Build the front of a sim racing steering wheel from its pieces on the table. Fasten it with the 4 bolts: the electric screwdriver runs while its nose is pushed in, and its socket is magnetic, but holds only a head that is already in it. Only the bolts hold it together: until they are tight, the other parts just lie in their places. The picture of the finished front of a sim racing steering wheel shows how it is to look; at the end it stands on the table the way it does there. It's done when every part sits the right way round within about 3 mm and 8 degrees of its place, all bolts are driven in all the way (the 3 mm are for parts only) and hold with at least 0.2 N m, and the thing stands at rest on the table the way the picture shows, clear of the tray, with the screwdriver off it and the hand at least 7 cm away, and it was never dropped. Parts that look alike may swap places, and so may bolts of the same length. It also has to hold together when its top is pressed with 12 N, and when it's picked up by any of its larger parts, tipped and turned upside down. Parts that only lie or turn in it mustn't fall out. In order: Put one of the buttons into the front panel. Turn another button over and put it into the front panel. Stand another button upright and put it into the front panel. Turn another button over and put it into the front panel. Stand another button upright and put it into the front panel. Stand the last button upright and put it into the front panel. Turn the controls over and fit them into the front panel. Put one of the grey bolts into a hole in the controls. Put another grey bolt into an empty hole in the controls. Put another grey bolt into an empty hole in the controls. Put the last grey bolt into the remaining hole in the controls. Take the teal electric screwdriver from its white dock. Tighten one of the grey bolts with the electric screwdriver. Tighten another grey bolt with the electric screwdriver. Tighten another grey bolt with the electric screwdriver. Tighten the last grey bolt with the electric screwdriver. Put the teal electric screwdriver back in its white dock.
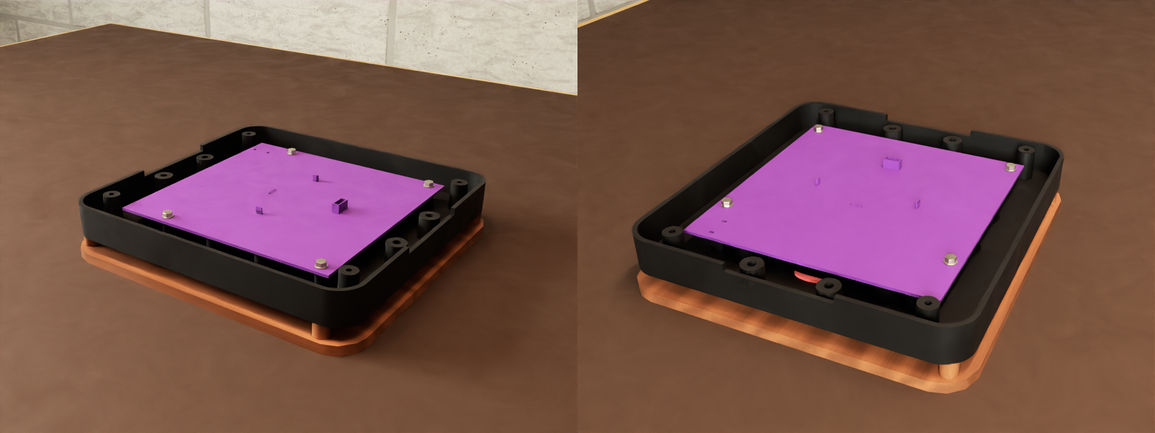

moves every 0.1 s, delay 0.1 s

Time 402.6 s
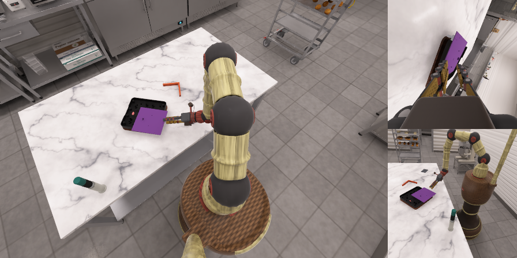C560 R455723397408536513462417459024e520590371

R492489500515491489500
R492489500515491489500
R491489500515491489500
R491490501514490490500
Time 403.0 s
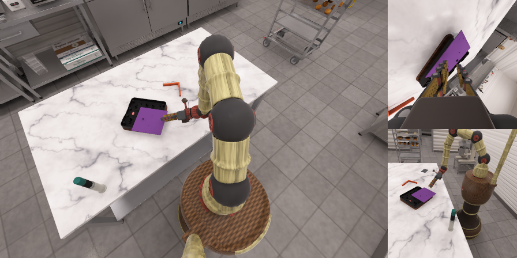C560 R451719397413548511457437436024e516581365

R491490502514489490500
R490491501513489489500
R489491501513489489500
R488491500513488490500
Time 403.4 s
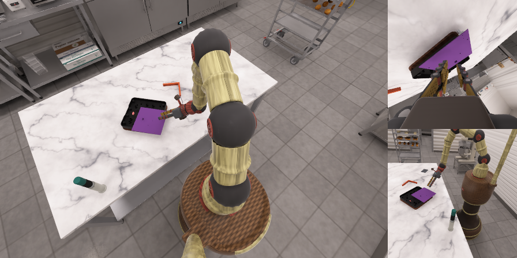C560 R447716398419558509460457419024e511573359

R488492501513488490500
R488492502513488490500
R489493501512487490500
R489492500511486490500
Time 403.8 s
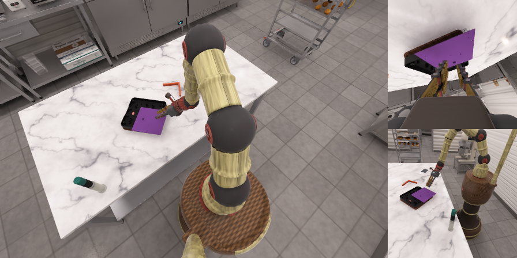C560 R442713398427568508470478407024e506567353

R489492501511486490500
R488493501511486490500
R488493501511486490500
R488493501510486490500
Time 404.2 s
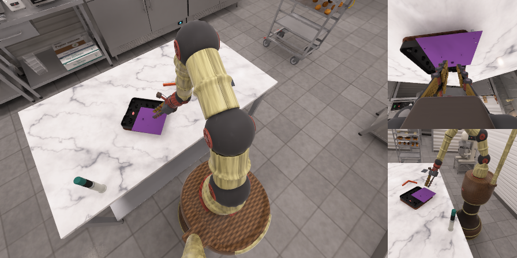C560 R438711399434575506484494401024e501563349

R489494500510485490500
R489496500509485490500
R488496501509484491500
R488496502508484491500
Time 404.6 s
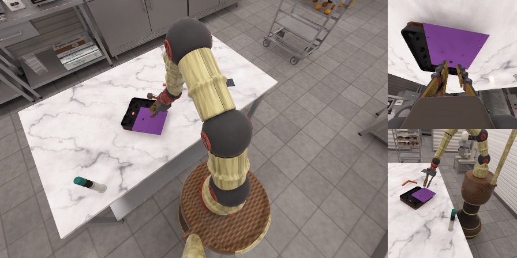C560 R433710399446584504508510401024e496559345

R488497502508484491500
R487497501507484491500
R488498501507483490500
R488498501507483490500
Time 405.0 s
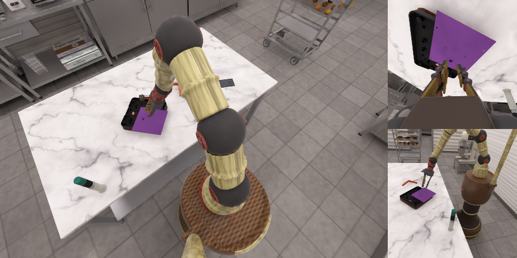C560 R428709399456590503532518407024e491558345

R490498502506483491500
R490499501505483492500
R489500501505483492500
R489502501505483491500
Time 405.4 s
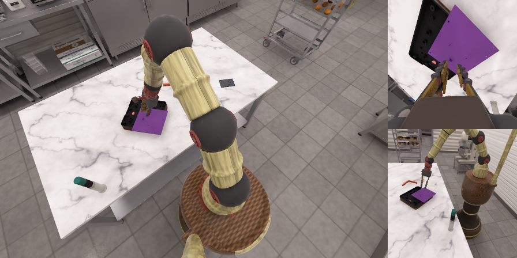C560 R424710400468595502555520419024e485558344

R489503501504482491500
R490504501503482491500
R490505501503482492500
R491506501503482492500
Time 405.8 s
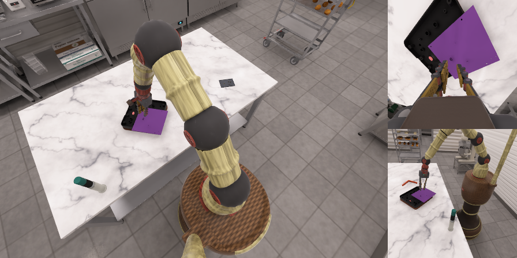C560 R420711400478598501573517434024e478561345

R492507500502482492500
R493508500502481492500
R494508501501481492500
R495509501501482492500
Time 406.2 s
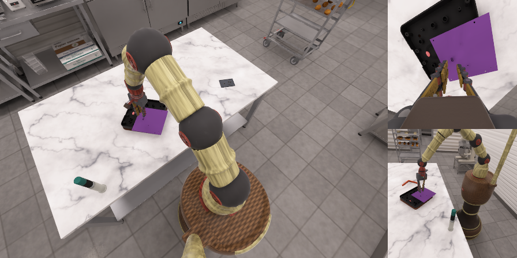C560 R416715400491600500591508459024e472566346

R496511501500483492500
R498513500500485494500
R498513501500489496500
R500511500500494498500
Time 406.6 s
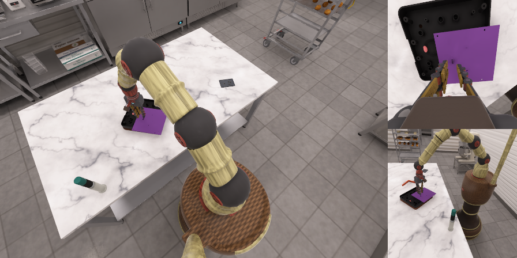C560 R415720400502600499598498482024e467573347

R501508499500497499500
R502504499
hold
hold
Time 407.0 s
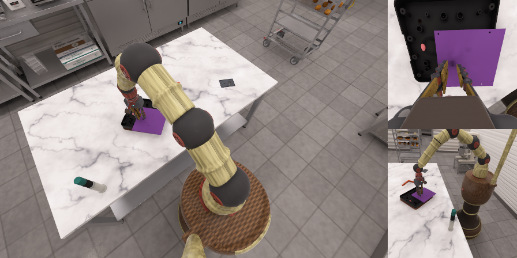C560 R415725400504600499599495488024e465576348

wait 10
R502499500
R502500500
R502503501500501500500
R503506502
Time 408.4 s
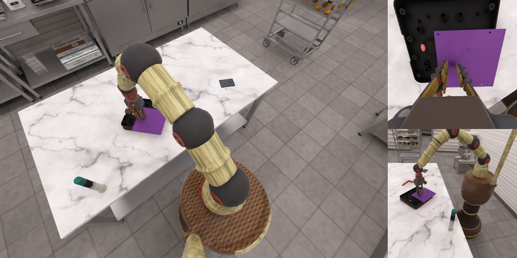C560 R415725400504600499599496487024e465576348

R503509503501501500500
R503509502
R502508501500500500476
R502504500500500500500
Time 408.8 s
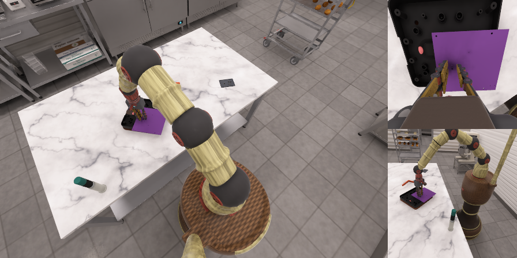C560 R416729401504600500599496486024e464579350

R502502500
hold
hold
hold
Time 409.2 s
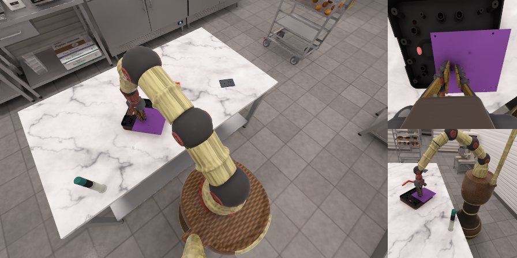C560 R416731401505600500599495486010e464580350

R501498500
hold
hold
hold
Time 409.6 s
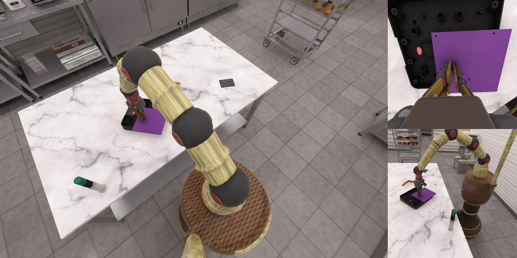C560 R416731401505600500599495486006e464580350

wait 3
R501496499
R501493499
R501487499
R501480499
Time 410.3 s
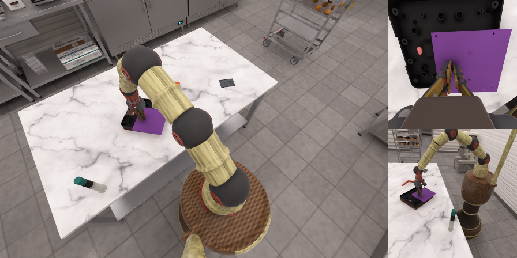C560 R416730401504600500599496486006e464580350

R502476500500497500500
R503478500500493499500
R503484502500488499500
R502490502499484500500
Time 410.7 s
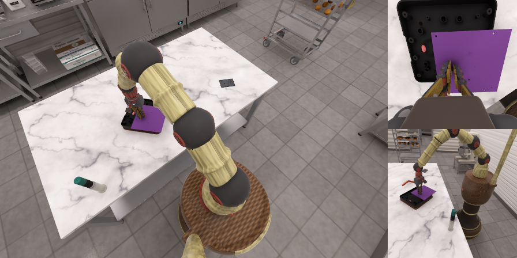C560 R416722401504600500599496490006e466574348

R502494502499482500500
R503494501500481500500
R503495501500480500500
R503495501500480500500
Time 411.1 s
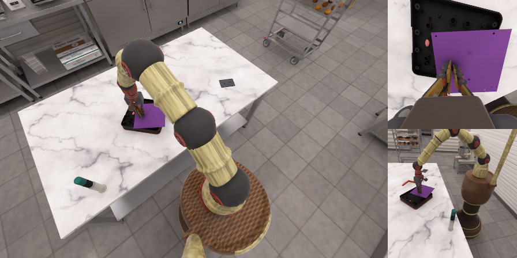C560 R417720402505600501599495514006e467573347

R504496502500480500500
R504497502500480500500
R504497502500480500500
R504497502500480500500
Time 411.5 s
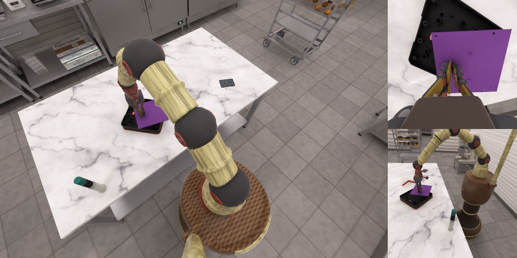C560 R418719403504600502591495542006e468573348

R504496502500480500500
R504497502500480500500
R504497502500480499500
R504498502500480499500
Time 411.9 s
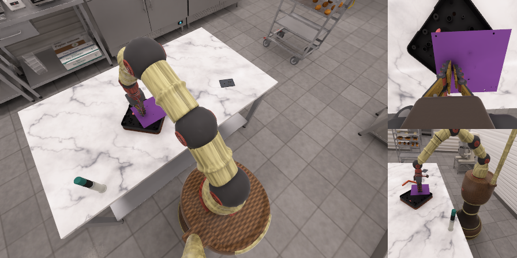C560 R420718404503600503575496565006e468572348

R504497502500480500500
R505497502500481500500
R505497502500481500500
R505499502500480500500
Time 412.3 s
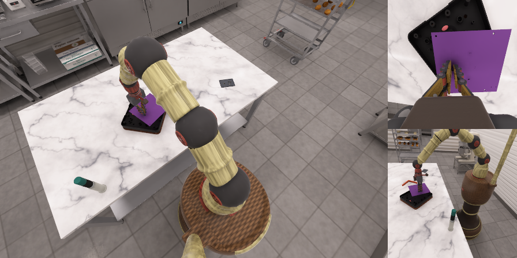C560 R421718405503600504554495584006e469572349

R504499503500480500500
R504499503500480500500
R504498503501480500500
R504498502501480500500
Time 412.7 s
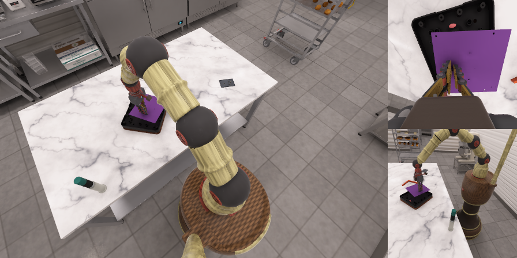C560 R423719407502600504529496596006e470573349

R504498502500480500500
R504498503500480500500
R504499504500480500500
R504498503500480500500
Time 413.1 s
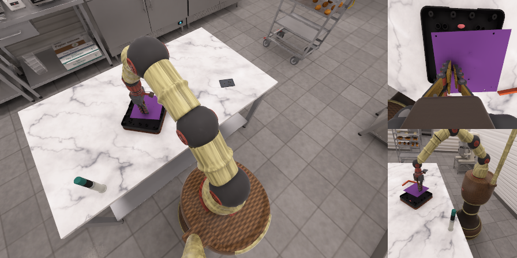C560 R424719408500600505501495600006e470573350

R505498502500480500500
R504498502500480501500
R504499502500480501500
R504500503500480500500
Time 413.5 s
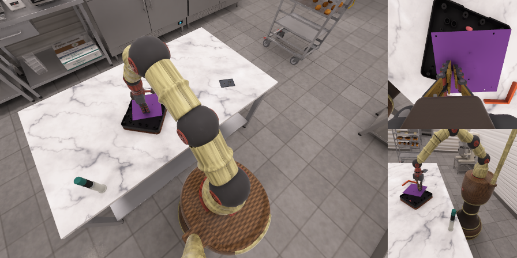C560 R425719410499600504473496596006e471573351

R504500503501480500500
R504500502501480500500
R504499502501481500500
R504499501500481500500
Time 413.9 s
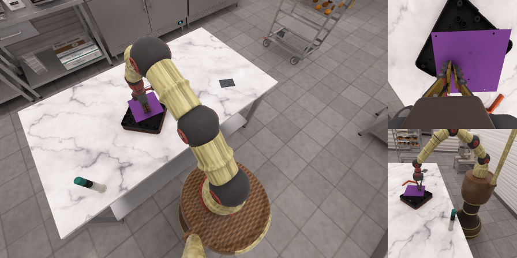C560 R426720412498600504447495585006e471574351

R504499502500480500500
R504499501500480500500
R504499502500480501500
R504499501500480501500
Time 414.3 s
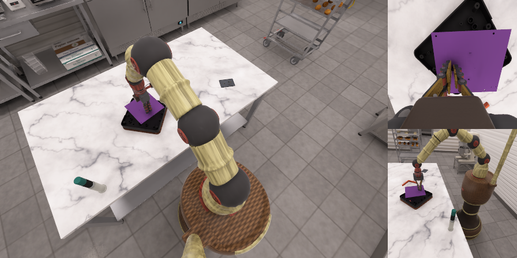C560 R427720413497600503426496567006e472574352

R505500502500480500500
R504500502500480500500
R503500502500480500500
R503500502501480501500
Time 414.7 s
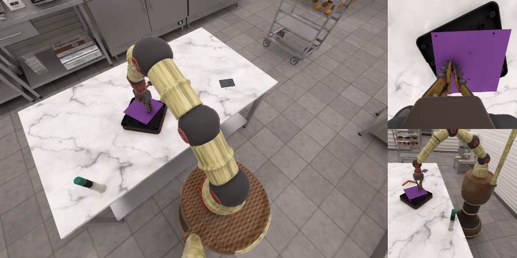C560 R427721414496600502411496546006e472575353

R503503501501482501500
R503505501500485500500
R502509501500489500500
R501512500500494500500
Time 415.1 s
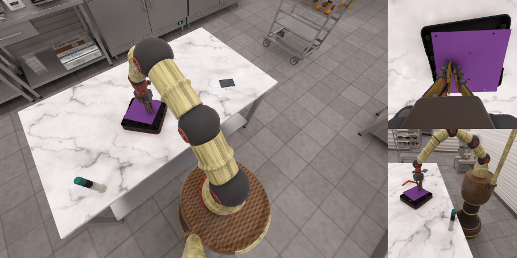C560 R428723415496600501402495519006e472576354

R502514498500497501500
R501510499
R501504500
hold
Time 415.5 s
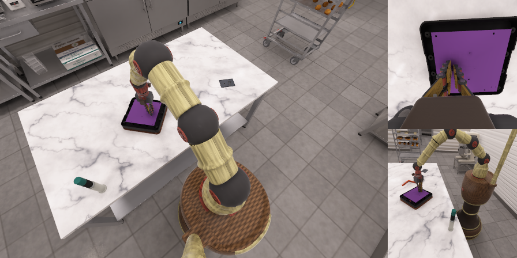C560 R428728415495600500401495513006e471579355

R502499499
hold
hold
hold
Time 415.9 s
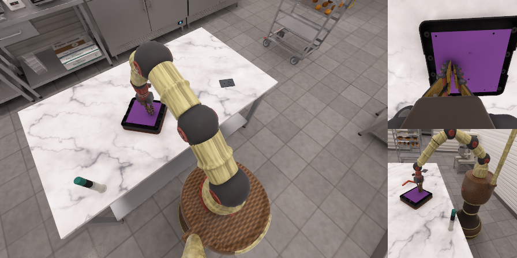C560 R428729415495600500401495513006e471580355

hold
hold
hold
R501498499500500500500
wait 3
R501498500
hold
R501499500
R501500500500500501500
R501501500
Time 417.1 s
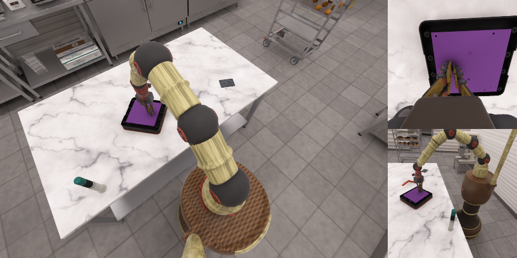C560 R428729415495600500401495513006e471580355

R501503500e496506507
R501504500
R500504500
R501504499
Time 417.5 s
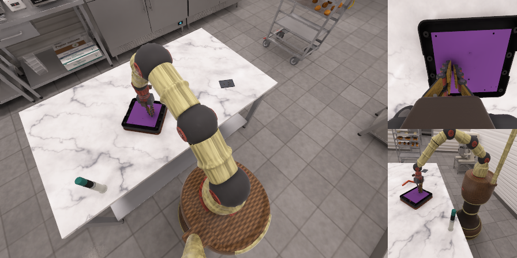C560 R428733415495600500401495513006e470583357

R501501499
hold
hold
hold
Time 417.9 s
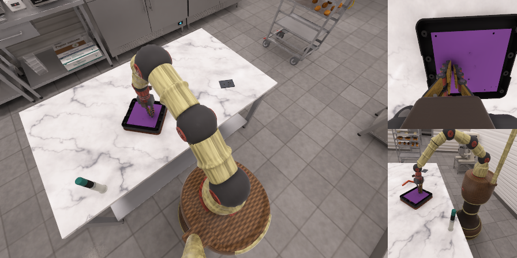C560 R428734415495600500401495513006e470584357

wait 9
R501499499
R501500499501500500500
R501501499
R501502499
R501498499
